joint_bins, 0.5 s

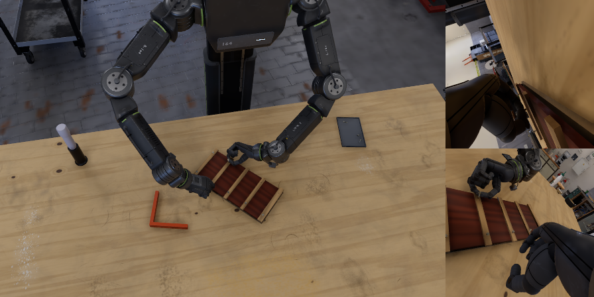R joints 69 50 -99 77 123 -46 -78, 511 -227 82, 0 0 -100, 12 99 0, 12, tips 14 22 90, 14 56 92, 5 36 62, -8 34 55, -18 33 50. L joints 42 18 -84 70 -52 51 0, 380 -107 34, 25 -87 -42, 97 25 6, 0, tips 15 -33 90, 16 -43 92, 6 -37 59, -8 -34 52, -18 -33 47. Torso joints 782. Base. Camera 1071 -269 1200, -54 11 -84, 19 98 1

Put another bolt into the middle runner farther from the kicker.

128 128 128 129 128 128 129 37 128 128 128 128 128 128 128 128 128 128 128 128 128 128 128 129 128 127 129 128 127 129 1 128 128 128 128 128 128 128 128 128 128 128 128 128 128 128 124 128 128 128
